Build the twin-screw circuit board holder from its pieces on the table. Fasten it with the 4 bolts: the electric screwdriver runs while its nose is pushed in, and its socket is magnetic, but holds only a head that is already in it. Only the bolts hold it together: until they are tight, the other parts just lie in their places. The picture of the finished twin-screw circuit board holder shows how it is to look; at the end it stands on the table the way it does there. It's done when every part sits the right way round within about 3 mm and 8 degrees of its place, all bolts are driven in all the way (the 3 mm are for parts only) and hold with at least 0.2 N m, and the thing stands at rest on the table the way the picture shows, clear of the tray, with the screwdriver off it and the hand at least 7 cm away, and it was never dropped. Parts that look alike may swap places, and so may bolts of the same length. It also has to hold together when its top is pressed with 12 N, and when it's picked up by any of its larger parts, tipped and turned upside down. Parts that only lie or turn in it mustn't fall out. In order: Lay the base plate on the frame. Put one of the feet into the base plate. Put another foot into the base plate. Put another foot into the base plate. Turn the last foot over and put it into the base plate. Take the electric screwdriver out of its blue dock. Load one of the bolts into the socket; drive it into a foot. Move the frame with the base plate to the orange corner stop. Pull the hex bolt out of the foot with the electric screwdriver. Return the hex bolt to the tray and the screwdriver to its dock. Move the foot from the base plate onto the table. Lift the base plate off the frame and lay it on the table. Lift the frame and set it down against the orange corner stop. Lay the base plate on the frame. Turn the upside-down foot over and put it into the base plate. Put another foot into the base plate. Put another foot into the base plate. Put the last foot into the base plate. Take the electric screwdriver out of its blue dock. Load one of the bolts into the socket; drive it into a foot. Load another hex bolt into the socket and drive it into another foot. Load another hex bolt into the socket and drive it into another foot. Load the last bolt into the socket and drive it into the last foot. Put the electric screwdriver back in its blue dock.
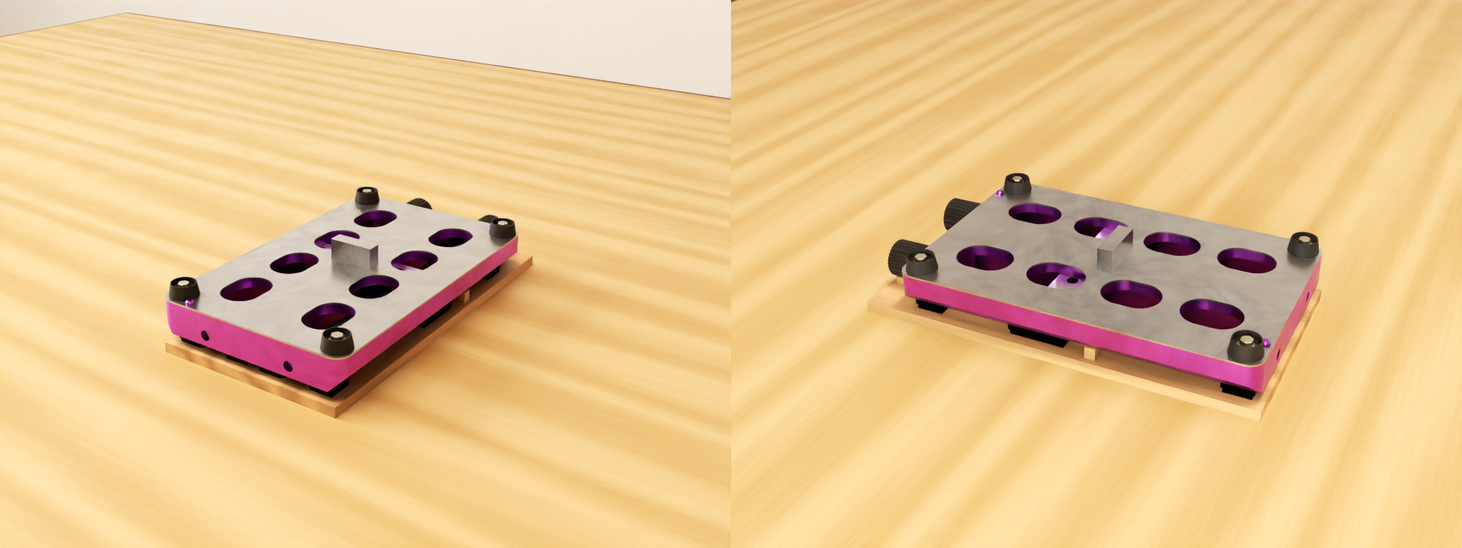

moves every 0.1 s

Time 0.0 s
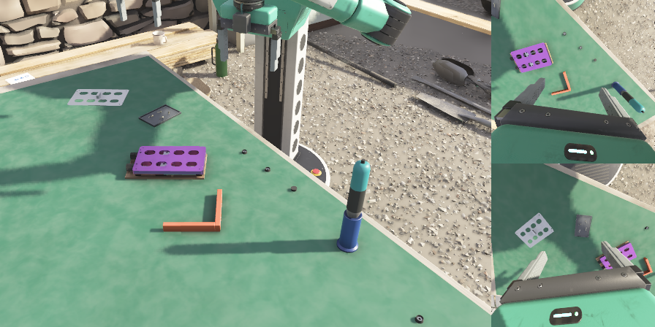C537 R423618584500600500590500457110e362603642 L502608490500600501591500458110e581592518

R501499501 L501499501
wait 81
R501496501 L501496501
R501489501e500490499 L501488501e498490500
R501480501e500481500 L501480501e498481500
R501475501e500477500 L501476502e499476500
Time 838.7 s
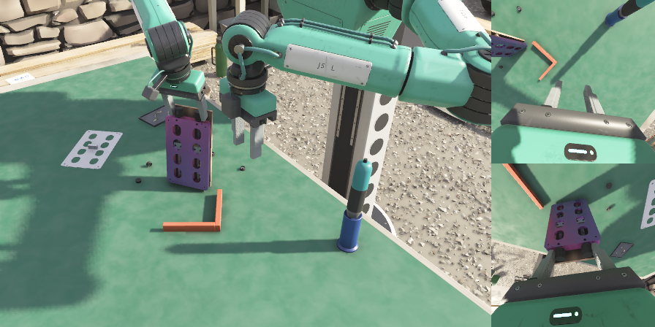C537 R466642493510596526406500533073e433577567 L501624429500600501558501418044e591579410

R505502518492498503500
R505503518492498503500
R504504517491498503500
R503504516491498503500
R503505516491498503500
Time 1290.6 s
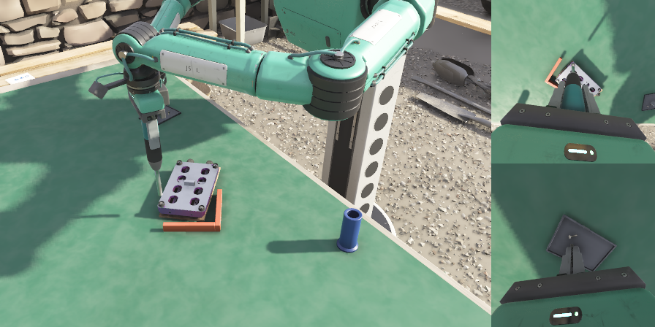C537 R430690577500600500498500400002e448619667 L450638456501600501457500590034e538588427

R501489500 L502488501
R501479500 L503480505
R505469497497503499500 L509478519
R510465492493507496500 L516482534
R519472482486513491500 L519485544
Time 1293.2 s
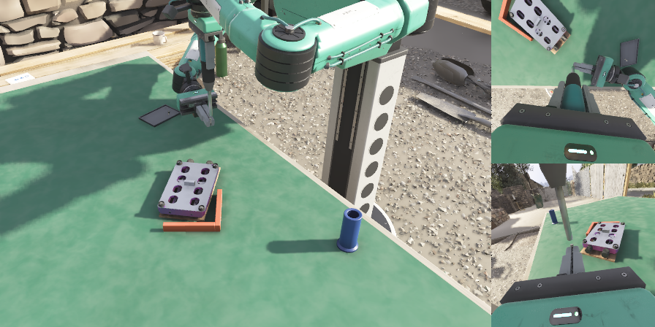C537 R476668525542517411410500457002e470648665 L475624525501600500457500590034e519583444

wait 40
R502498501
R501495502
R501493502
R501493500
R502494500
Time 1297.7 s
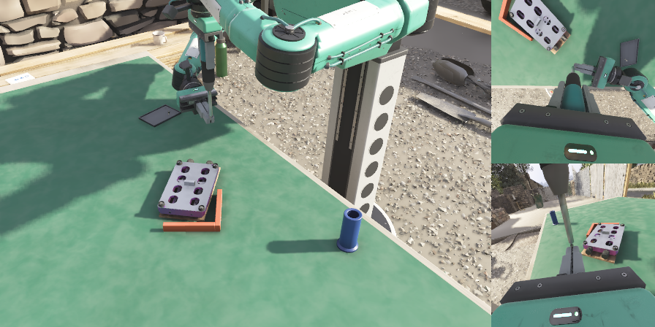C537 R476666525542517411410500457002e469647665 L475624525501600500457500590034e519583444

R502494500
R502494500
R501500500
R501501499
hold
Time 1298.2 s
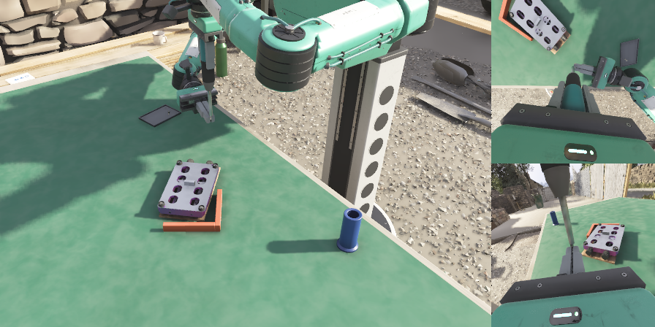C537 R476665525542517411410500457002e469647666 L475624525501600500457500590034e519583444

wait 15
R501498500
R502497499
R502497498
hold
R501498498
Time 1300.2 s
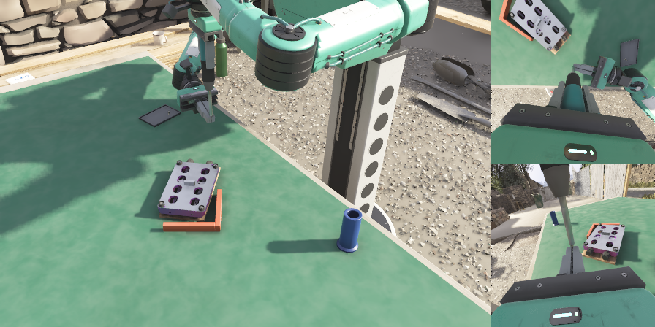C537 R476665525542517411410500457002e468647665 L475624525501600500457500590034e518583444

hold
R502499498
hold
R503499499
R502498499
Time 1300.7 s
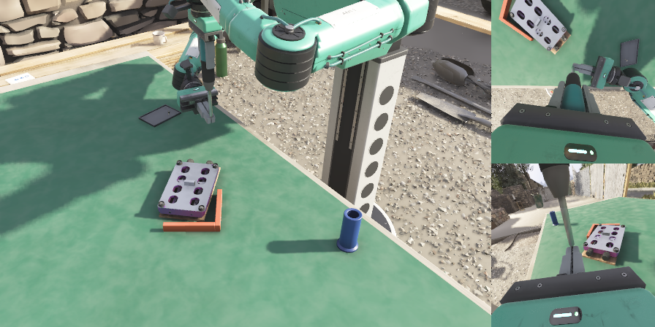C537 R476665524542517411410500457002e468647665 L475624525501600500457500590034e518583444

R502498499
hold
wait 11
R501499498
hold
R502499498
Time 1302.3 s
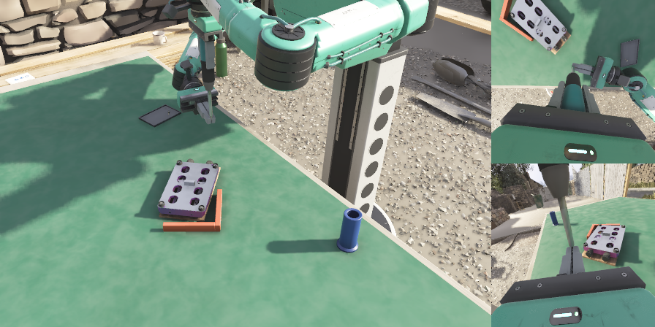C537 R476665524542517411410500457002e468647664 L475624525501600500457501590034e518583444

hold
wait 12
R501498501
R500498502
R499498502
R499498502
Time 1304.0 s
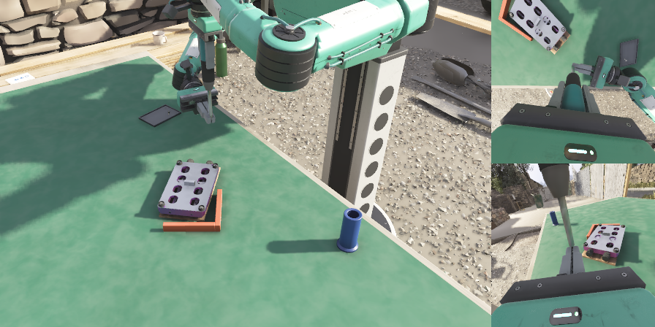C537 R476665524542517411410500457002e468647664 L475624525501600500457500590034e519583444

R500498502
R501498502
R501499502
R500499502
hold
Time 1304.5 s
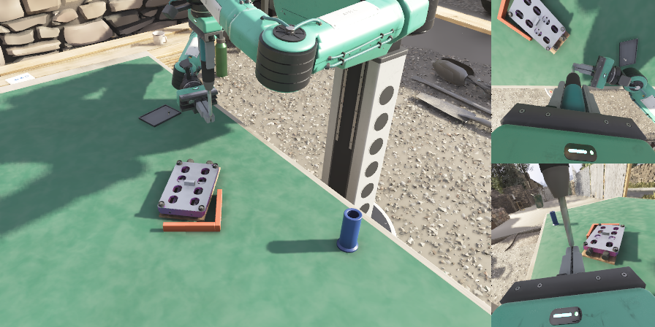C537 R476665525542517411410500457002e468647665 L475624525500600501457499590034e519584444

R500498501
hold
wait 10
R502499499
R503499498
R503498498
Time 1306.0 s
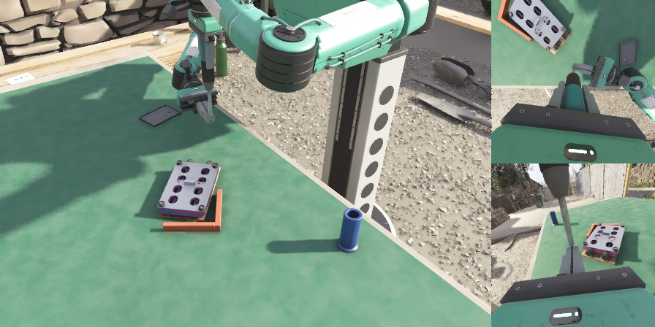C537 R476665525542517411410500457002e468647665 L475624525501600501457500590034e519584444

R502498499
R501497499
R501495500
R501494500
R501493500
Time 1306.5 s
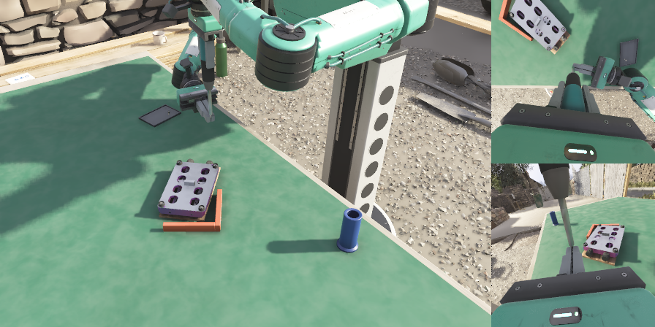C537 R476664525542517411410500457002e468646665 L475624525501600500457500590034e519583444

hold
hold
hold
hold
hold
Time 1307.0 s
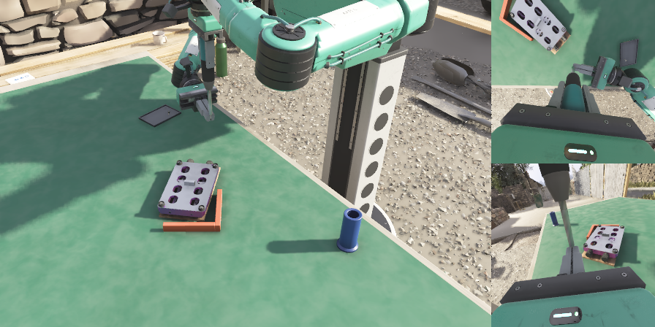C537 R476664525542517411410500457001e467646665 L475624525501600500457500590034e519583444

hold
R502499499
R502501499
R502502500
hold
hold
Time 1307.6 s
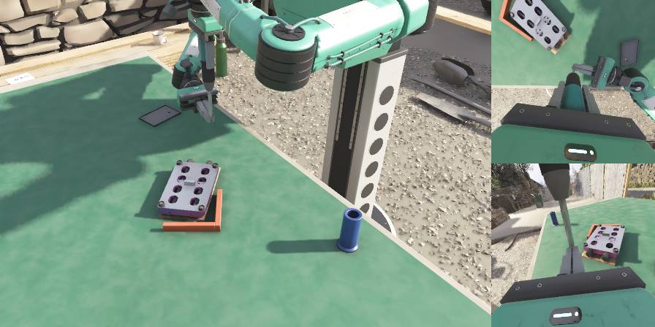C537 R476664524542517411410500457001e468647665 L475624525501600500457500590034e518583444

hold
hold
hold
hold
hold
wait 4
